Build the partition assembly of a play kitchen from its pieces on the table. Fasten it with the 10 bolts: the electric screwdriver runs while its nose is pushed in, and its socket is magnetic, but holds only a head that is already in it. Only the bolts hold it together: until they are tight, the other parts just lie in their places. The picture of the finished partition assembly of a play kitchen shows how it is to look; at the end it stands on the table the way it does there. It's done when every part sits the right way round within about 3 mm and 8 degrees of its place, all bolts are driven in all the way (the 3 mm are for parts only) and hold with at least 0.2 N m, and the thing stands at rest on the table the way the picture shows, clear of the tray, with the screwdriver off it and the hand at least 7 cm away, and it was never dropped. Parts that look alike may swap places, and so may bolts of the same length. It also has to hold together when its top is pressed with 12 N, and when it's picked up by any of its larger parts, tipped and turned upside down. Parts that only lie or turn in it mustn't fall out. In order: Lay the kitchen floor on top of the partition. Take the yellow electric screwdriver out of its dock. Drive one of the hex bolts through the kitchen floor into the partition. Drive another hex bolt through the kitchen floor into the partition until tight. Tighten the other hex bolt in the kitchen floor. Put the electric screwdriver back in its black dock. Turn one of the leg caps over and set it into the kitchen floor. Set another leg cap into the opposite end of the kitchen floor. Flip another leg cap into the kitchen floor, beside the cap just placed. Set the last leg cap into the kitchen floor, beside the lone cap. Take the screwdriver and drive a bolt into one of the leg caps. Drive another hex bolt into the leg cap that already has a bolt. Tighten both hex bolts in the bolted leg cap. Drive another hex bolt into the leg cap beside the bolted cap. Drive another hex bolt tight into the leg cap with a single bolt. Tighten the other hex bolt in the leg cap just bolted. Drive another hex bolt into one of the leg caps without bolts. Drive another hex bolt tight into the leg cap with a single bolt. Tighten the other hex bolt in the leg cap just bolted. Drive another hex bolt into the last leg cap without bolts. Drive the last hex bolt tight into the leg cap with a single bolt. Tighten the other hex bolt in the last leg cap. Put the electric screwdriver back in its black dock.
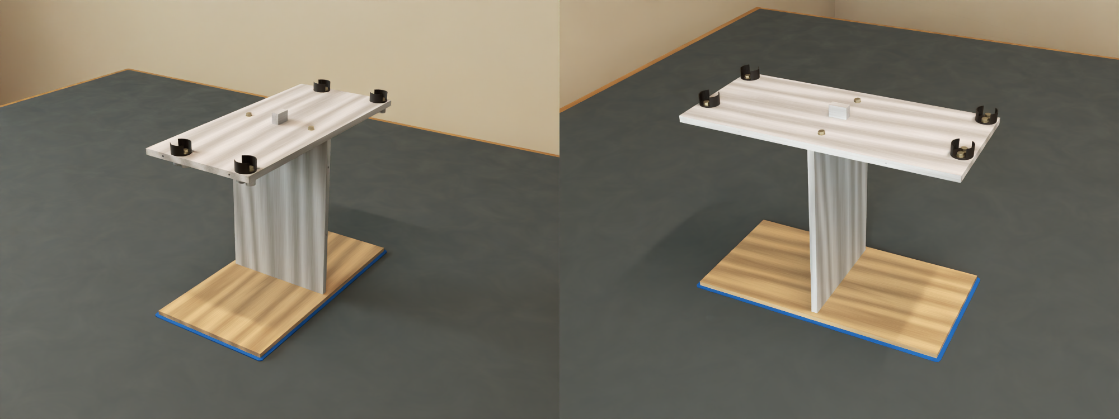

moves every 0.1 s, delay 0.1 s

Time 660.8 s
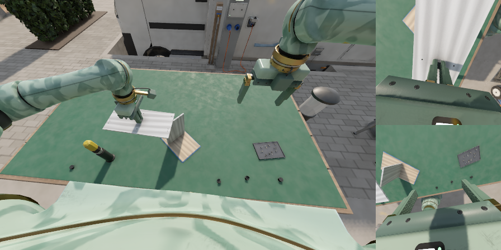C557 R557577323501600500599499490110e615518281 L453611328502600498476499403007e390558297 E505557

L543500511500523499500
R500500499499500500500 L541501511500523500500
L540501513501523500500
L536503511501521499500
